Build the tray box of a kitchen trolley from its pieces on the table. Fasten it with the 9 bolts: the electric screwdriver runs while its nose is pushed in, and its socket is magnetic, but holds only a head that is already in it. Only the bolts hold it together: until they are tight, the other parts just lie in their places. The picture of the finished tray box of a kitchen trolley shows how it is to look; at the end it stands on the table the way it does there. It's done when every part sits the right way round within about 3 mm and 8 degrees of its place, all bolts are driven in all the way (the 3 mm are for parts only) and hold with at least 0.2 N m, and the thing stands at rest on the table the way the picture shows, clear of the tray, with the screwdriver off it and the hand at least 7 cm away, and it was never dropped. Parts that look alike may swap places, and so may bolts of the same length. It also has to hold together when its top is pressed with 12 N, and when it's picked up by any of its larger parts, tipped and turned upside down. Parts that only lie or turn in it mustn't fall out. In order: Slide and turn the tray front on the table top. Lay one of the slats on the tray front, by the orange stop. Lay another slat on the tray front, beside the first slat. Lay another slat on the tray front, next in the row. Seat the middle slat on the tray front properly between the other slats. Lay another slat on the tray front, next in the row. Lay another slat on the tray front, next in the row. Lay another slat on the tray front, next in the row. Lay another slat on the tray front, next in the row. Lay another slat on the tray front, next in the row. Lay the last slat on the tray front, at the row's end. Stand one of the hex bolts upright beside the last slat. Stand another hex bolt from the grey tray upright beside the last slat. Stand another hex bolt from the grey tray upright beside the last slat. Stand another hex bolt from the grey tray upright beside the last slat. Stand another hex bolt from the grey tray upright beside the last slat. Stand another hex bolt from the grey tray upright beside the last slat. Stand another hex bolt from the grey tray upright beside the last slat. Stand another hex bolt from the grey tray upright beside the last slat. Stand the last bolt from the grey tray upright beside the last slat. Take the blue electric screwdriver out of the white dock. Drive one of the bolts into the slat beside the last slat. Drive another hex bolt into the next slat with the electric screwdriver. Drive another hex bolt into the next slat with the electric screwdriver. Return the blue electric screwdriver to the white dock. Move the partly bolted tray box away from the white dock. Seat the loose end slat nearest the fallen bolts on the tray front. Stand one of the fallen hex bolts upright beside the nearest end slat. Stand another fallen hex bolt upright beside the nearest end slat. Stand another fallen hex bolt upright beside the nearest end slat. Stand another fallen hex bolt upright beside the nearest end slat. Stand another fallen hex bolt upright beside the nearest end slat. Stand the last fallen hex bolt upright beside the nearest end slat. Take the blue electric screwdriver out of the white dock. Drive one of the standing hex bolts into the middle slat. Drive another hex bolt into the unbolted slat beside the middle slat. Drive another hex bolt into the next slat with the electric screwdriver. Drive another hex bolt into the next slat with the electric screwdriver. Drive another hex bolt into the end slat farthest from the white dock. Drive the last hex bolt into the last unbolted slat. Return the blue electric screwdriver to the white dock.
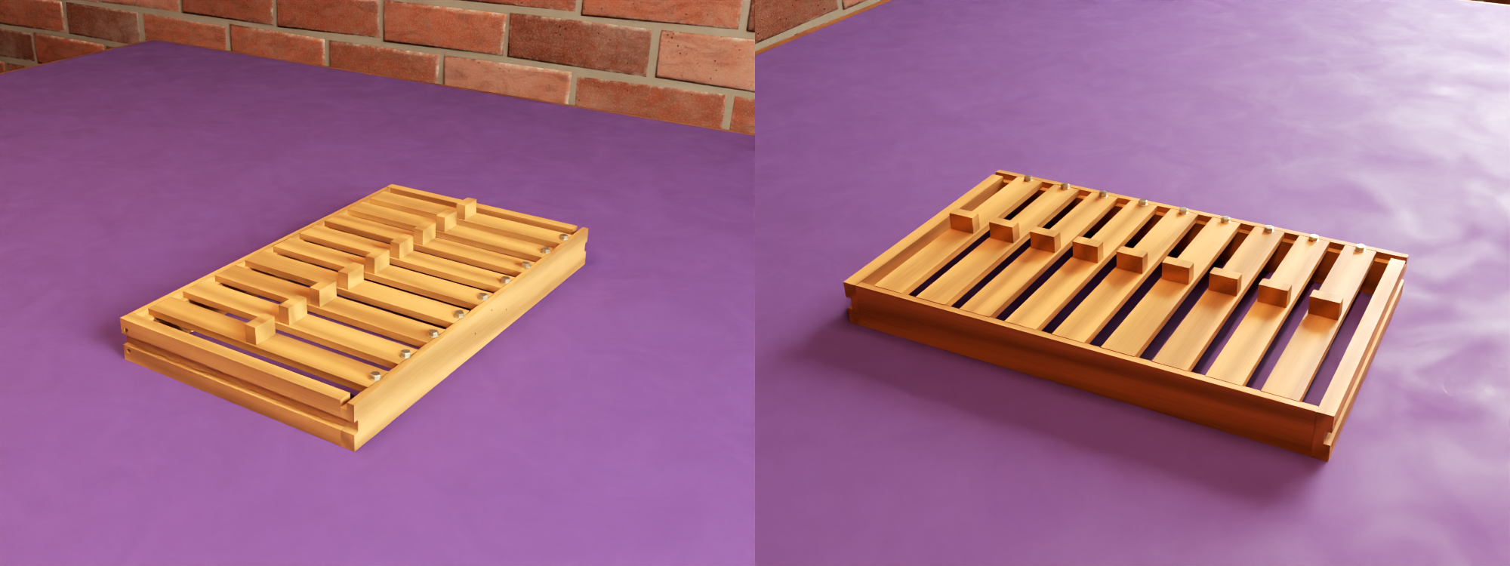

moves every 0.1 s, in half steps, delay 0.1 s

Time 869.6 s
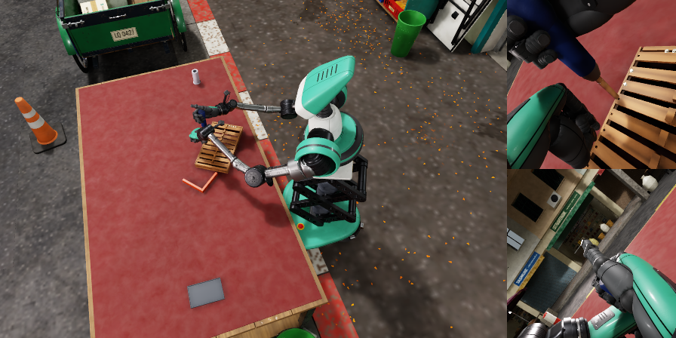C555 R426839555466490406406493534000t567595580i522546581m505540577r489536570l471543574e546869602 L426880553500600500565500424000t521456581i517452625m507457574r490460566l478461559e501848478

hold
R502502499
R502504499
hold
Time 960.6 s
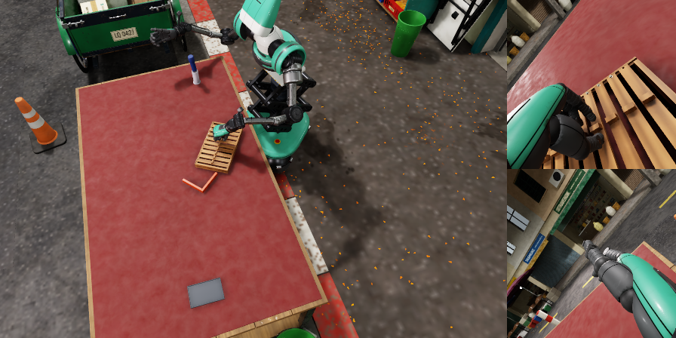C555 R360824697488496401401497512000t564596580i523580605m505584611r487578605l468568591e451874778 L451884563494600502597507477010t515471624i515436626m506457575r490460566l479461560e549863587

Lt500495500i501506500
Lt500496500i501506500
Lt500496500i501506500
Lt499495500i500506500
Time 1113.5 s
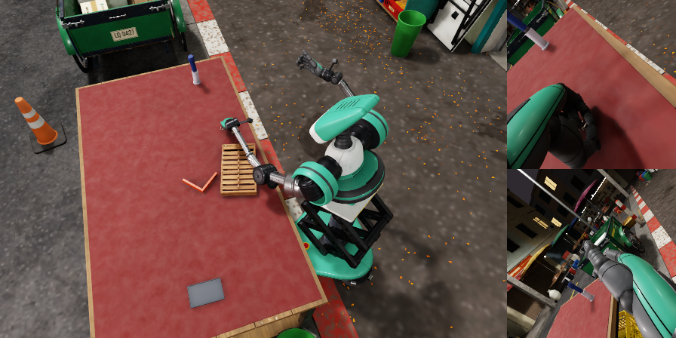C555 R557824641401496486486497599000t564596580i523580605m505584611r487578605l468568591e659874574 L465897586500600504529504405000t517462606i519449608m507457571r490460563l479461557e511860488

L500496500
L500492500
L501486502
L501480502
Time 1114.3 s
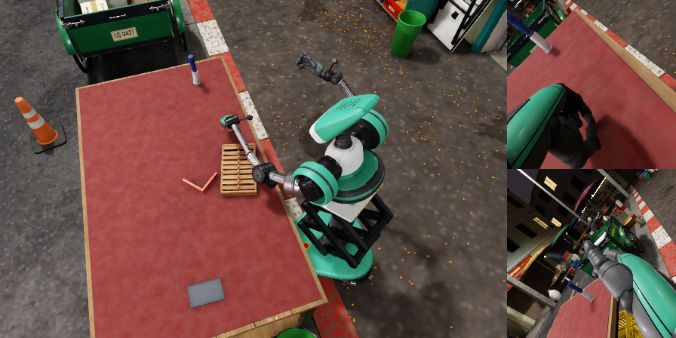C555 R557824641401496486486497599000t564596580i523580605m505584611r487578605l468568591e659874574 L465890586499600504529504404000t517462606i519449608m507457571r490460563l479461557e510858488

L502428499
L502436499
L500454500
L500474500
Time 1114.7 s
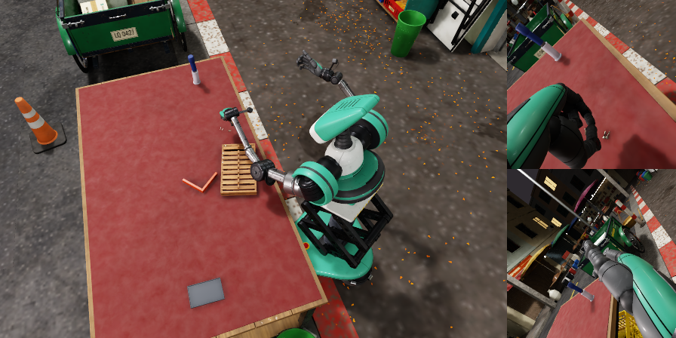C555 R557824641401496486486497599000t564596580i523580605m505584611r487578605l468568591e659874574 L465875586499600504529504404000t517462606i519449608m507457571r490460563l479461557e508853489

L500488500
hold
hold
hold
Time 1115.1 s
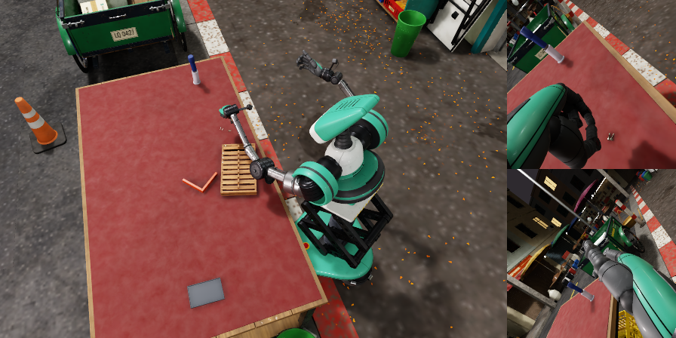C555 R557824641401496486486497599000t564596580i523580605m505584611r487578605l468568591e659874574 L465872586499600504529504404000t517462606i519449608m507457571r490460563l479461557e507851490

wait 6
L500500496
L499502487497502499500
L497506471497506499500
L494510446496514498500e473516453
L493514423494520494500
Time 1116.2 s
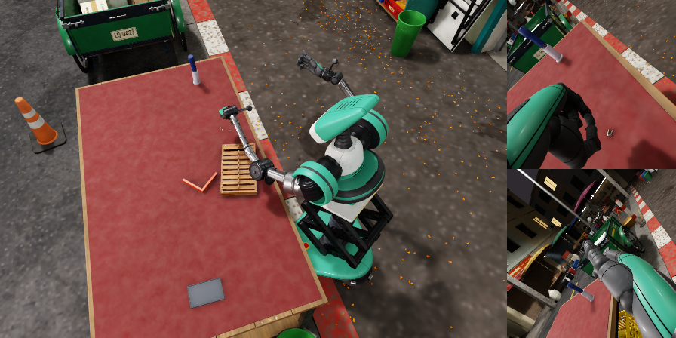C555 R557824641401496486486497599000t564596580i523580605m505584611r487578605l468568591e659874574 L464873583499600503527503404000t517462606i519449608m507457571r490460563l479461557e506853488

L490516407493524495500
L491518404493526495500
L492522414493524495500
L492524431493520495500
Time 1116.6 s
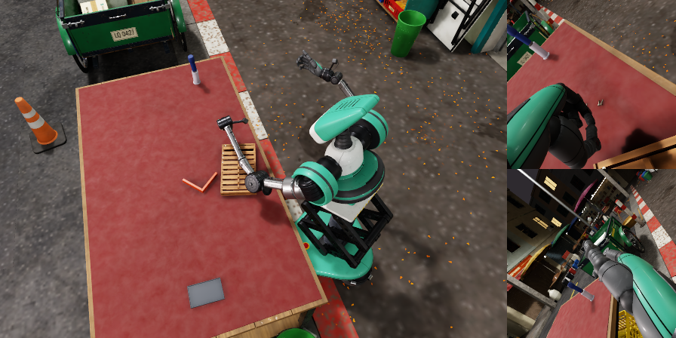C555 R557824641401496486486497599000t564596580i523580605m505584611r487578605l468568591e659874574 L463876564502600498511498401000t517462606i519449608m507457571r490460563l479461557e501858474

L496528456494512497500
L497528479
L499522491
L500514496
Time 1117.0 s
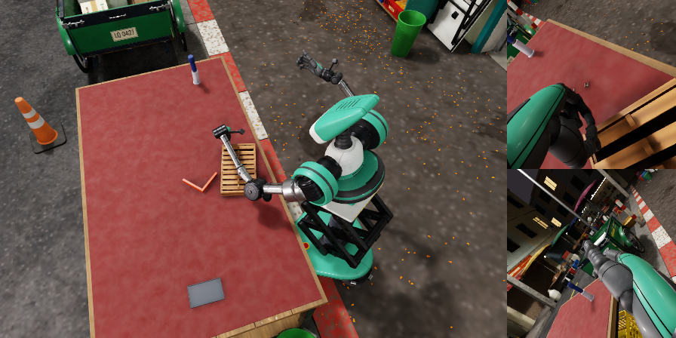C555 R557824641401496486486497599000t564596580i523580605m505584611r487578605l468568591e659874574 L462882554503600494502494400000t517462606i519449608m507457571r490460563l479461557e500862468

L500506500
hold
hold
hold
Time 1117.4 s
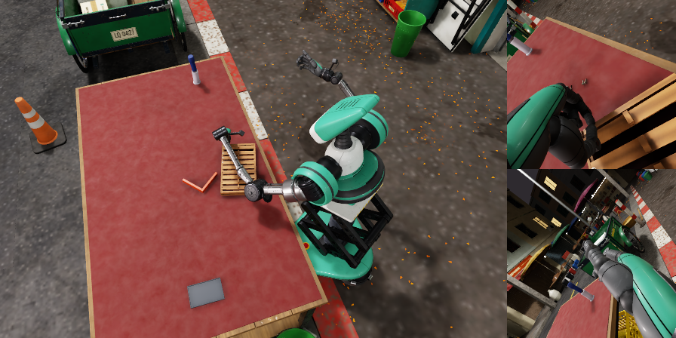C555 R557824641401496486486497599000t564596580i523580605m505584611r487578605l468568591e659874574 L462884554504600494502494400000t517462606i519449608m507457571r490460563l479461557e501862467

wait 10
L500502500
L500506500
L502510499
L502512499502502499500
L500512500
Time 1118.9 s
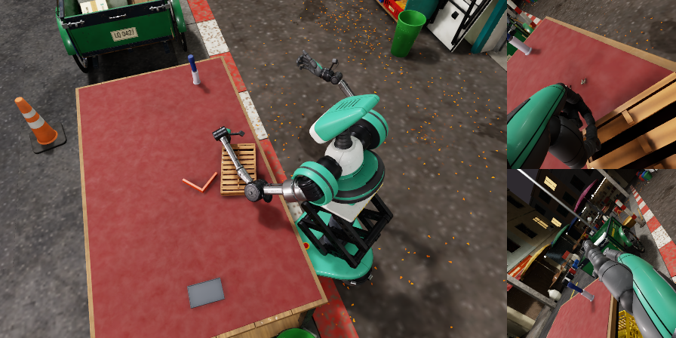C555 R557824641401496486486497599000t564596580i523580605m505584611r487578605l468568591e659874574 L462885554504600494502494400000t517462606i519449608m507457571r490460563l479461557e501863467

L501510502
L501506502
hold
hold
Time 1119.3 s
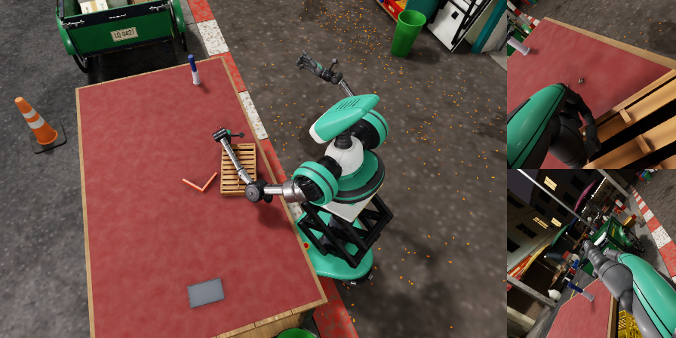C555 R557824641401496486486497599000t564596580i523580605m505584611r487578605l468568591e659874574 L462887554504600494501494400000t517462606i519449608m507457571r490460563l479461557e501864467

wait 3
L502502499
hold
L500502500
L500502500
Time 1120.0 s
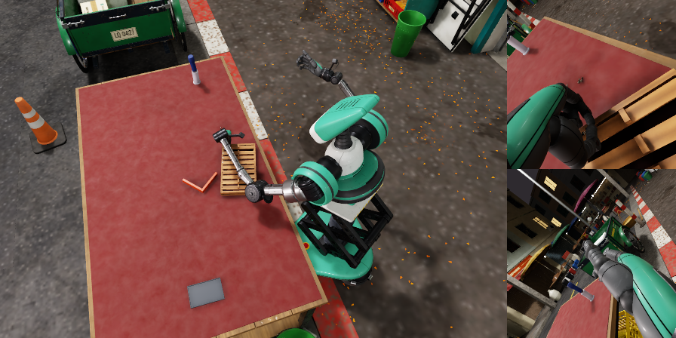C555 R557824641401496486486497599000t564596580i523580605m505584611r487578605l468568591e659874574 L462888554504600494501494400000t517462606i519449608m507457571r490460563l479461557e502864467

hold
L502502499
hold
L500502500
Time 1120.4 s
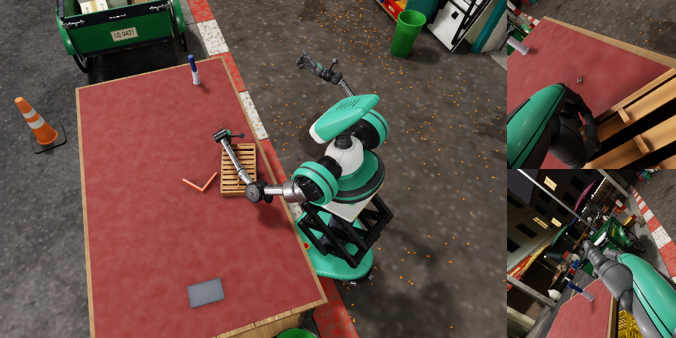C555 R557824641401496486486497599000t564596580i523580605m505584611r487578605l468568591e659874574 L462889554504600494501494400000t517462606i519449608m507457571r490460563l479461557e502864467

hold
hold
L500500500
L500502500
hold
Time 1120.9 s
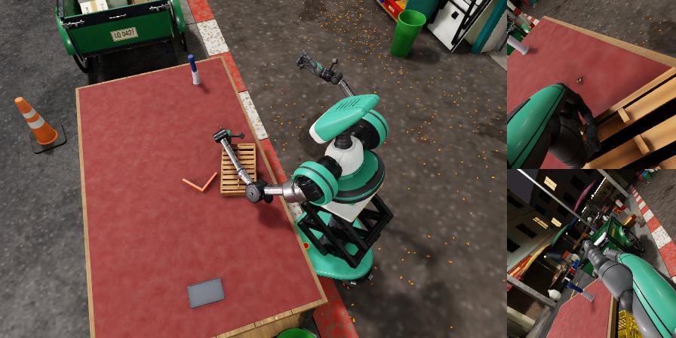C555 R557824641401496486486497599000t564596580i523580605m505584611r487578605l468568591e659874574 L462889554504600495501495400000t517462606i519449608m507457571r490460563l479461557e502864467

L499504498
L500500500
hold
hold
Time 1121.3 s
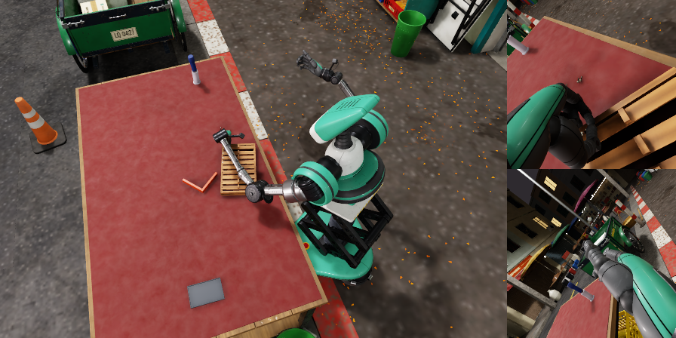C555 R557824641401496486486497599000t564596580i523580605m505584611r487578605l468568591e659874574 L462889554504600495501494400000t517462606i519449608m507457571r490460563l479461557e502864467

hold
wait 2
Li500501499
Lt500499500i500501500
Lt500501500i500499500
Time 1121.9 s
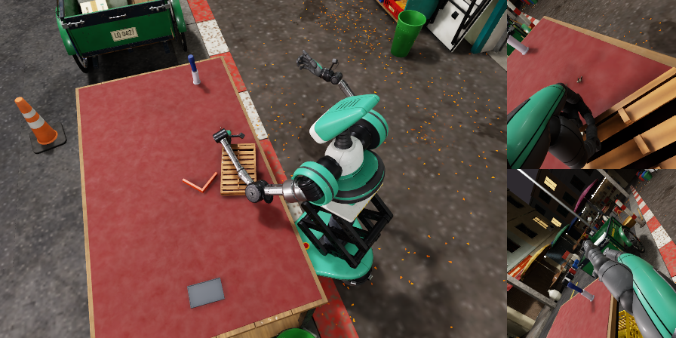C555 R557824641401496486486497599000t564596580i523580605m505584611r487578605l468568591e659874574 L462889554504600495501494400000t517462606i519449608m507457571r490460563l479461557e502864467

Lt500502500
Lt500503500i500497500
hold
Lt500499500i499497501
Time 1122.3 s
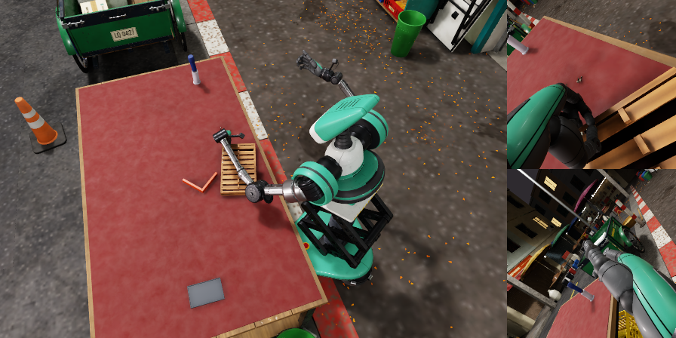C555 R557824641401496486486497599000t564596580i523580605m505584611r487578605l468568591e659874574 L462889554504600494501494400000t517464606i519449607m507457571r490460563l479461557e502864467

Lt500498500
hold
hold
hold
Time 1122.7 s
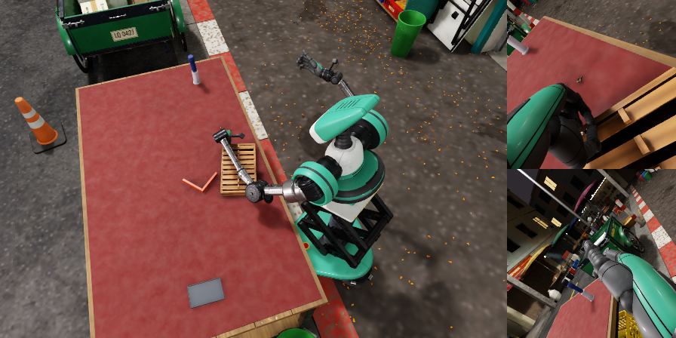C555 R557824641401496486486497599000t564596580i523580605m505584611r487578605l468568591e659874574 L462889554504600495501494400000t517463606i519447608m507457571r490460563l479461557e502864467

Li499498501
hold
hold
L502498499
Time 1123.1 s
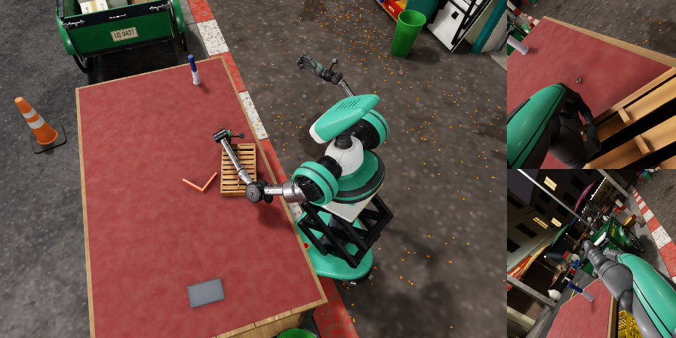C555 R557824641401496486486497599000t564596580i523580605m505584611r487578605l468568591e659874574 L462889554504600495501495400000t517463606i519446608m507457571r490460563l479461557e502864467

L502496499
L499492498
L497484499i500498499m500500501r500500501l500500501
L490468499t500503500i500496499m500500502r500500502
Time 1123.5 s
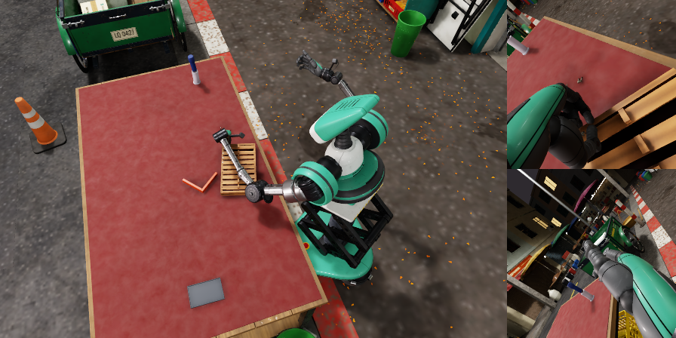C555 R557824641401496486486497599000t564596580i523580605m505584611r487578605l468568591e659874574 L462888554504600494501494400000t517463606i519445609m507457571r490460563l479461557e502864467

L481444499l500500502
L478434499m499500502
L481444499r500500501
L487464501
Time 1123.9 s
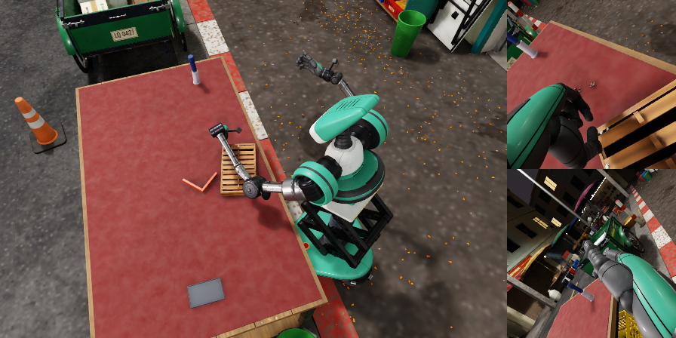C555 R557824641401496486486497599000t564596580i523580605m505584611r487578605l468568591e659874574 L458877554504600495501494400002t517466606i519441608m506457574r490460565l479461559e499859469

L494482501
hold
hold
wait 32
R502488499 L502490499501500502500
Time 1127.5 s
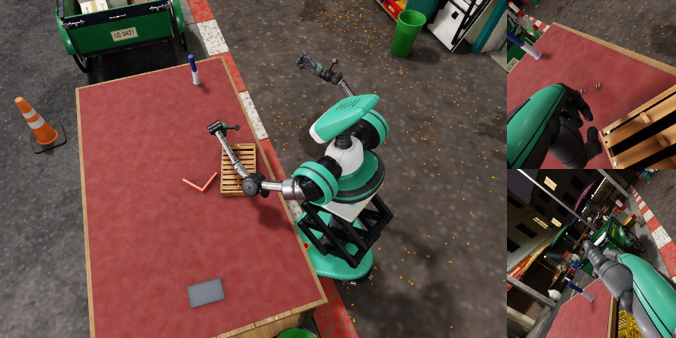C555 R557824641401496486486497599000t564596580i523580605m505584611r487578605l468568591e659874574 L457873554504600494501494400002t517466606i519441608m506457574r490460566l479461559e498856470

R503470498501500502500e487486494 L502470499e507472500
R502452496e480468486 L499452498501500502500e515444503
R504444495e483450482 L502440499e520424502
R502452496e486450483 L503454498e521428504
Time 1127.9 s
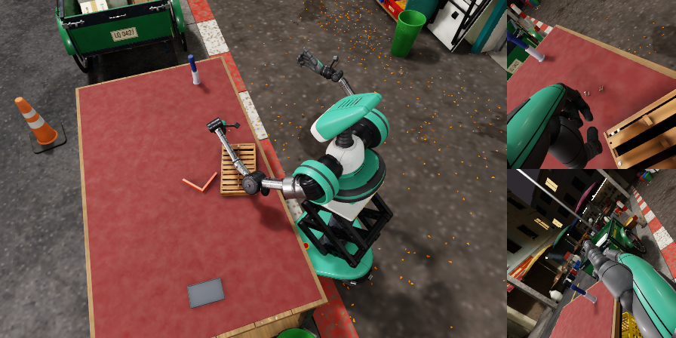C555 R557818641401495486486496599000t564596580i523580605m505584611r487578605l468568591e656871573 L456867554503600495501495400002t517466606i519441608m506457574r490460566l479461559e499850471

R498460501e485454486 L500462500e521436504
R496476505499500498500e485464486 L498478501e519452505
R495494503 L498496501499500498500
R498504501 L500504500
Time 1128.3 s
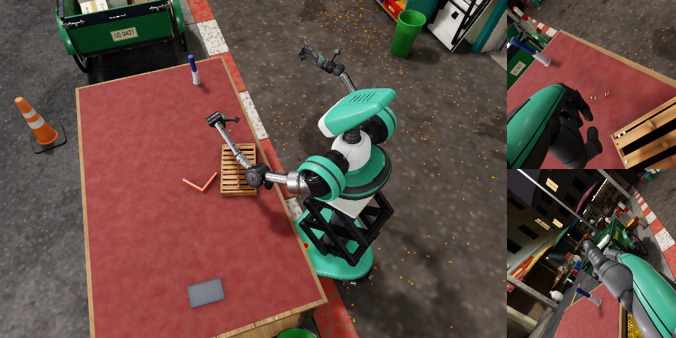C555 R557809641401496486486496599000t564596580i523580605m505584611r487578605l468568591e653862570 L457858554503600495501495400002t517466606i519441608m506457574r490460566l479461559e503836472

hold
hold
hold
R501496497500500500500
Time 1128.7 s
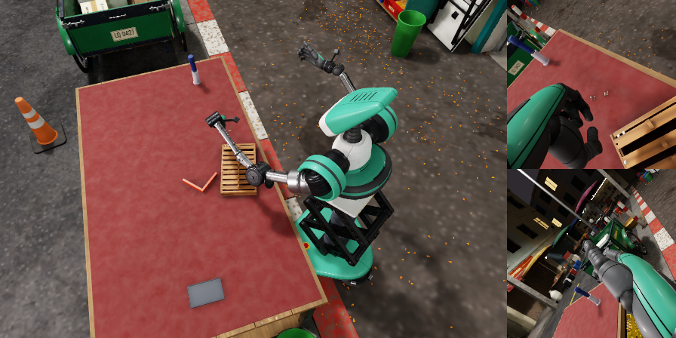C555 R557810641401496486486497599000t564596580i523580605m505584611r487578605l468568591e653862570 L457859554504600494501494400002t517466606i519441608m506457574r490460566l479461559e503836472

B501499500
R500498500 B506496500
B515492500
B523487500
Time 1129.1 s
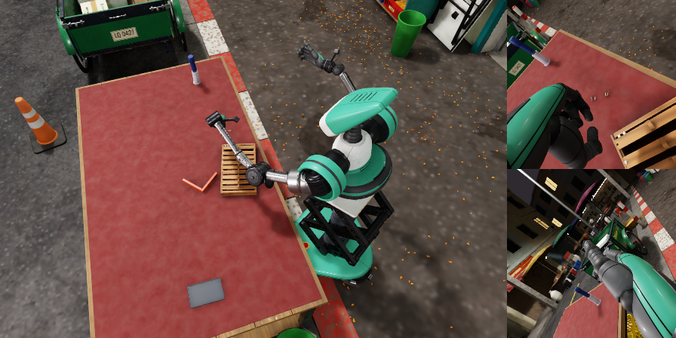C555 R557809641401496486486496599000t564596580i523580605m505584611r487578605l468568591e653861571 L457858555504600495501495400002t517466606i519441608m506457574r490460566l479461559e503836473

B527483500
B529482500
B527484500
B521487500
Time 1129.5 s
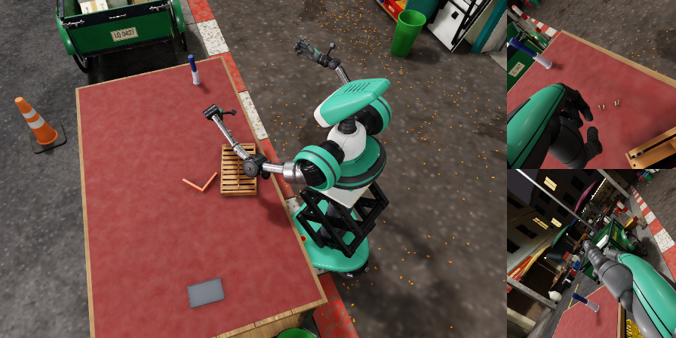C555 R552810655401496486486497599000t564596580i523580605m505584611r487578605l468568591e649861584 L453859568504600494501494400002t517466606i519441608m506457574r490460566l479461559e499836486

B514492500
hold
hold
hold
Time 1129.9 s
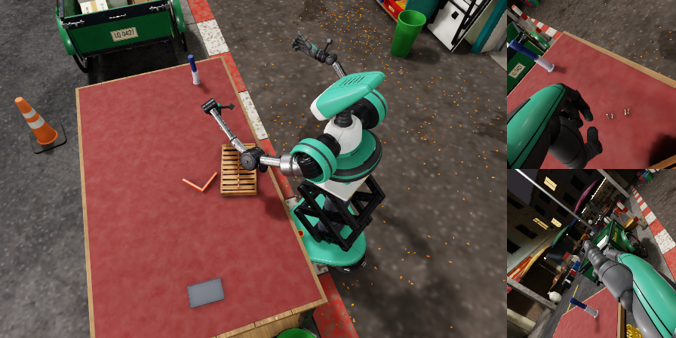C555 R550810662401496486486497599000t564596580i523580605m505584611r487578605l468568591e646861591 L450859575504600494501494400002t517466606i519441608m506457574r490460566l479461559e497836493

hold
hold
hold
hold
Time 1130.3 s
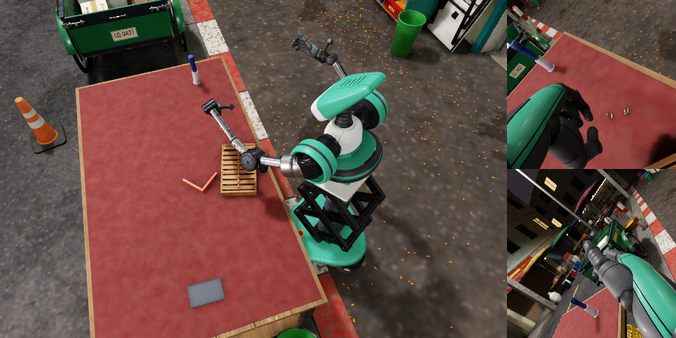C555 R550809662401496486486497599000t564596580i523580605m505584611r487578605l468568591e646861591 L450859575504600495501495400002t517466606i519441608m506457574r490460566l479461559e497836493

hold
hold
hold
hold
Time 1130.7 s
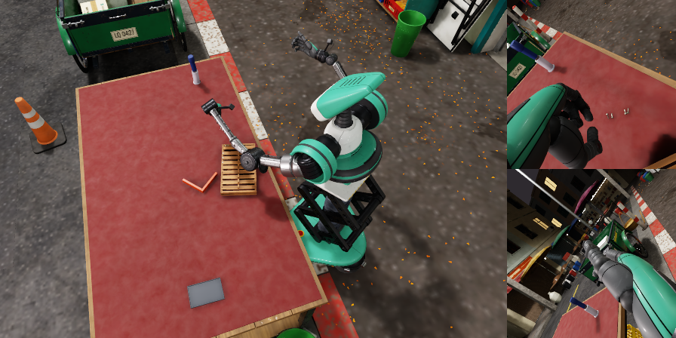C555 R550809661401496486486497599000t564596580i523580605m505584611r487578605l468568591e646861591 L450859575504600495501495400002t517466606i519441608m506457574r490460566l479461559e497836493

L501506502500498500500
L506518506503492501500
L512538516504484502500
L517558525506476503500
